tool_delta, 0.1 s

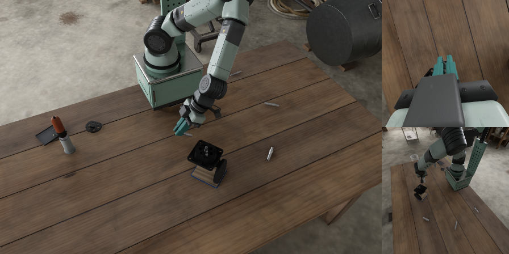R -28 894 719, -52 84 -18, -33 0 94, 9. Camera 1113, 1 77 64, 100 -2 0

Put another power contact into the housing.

R487494479510510486491
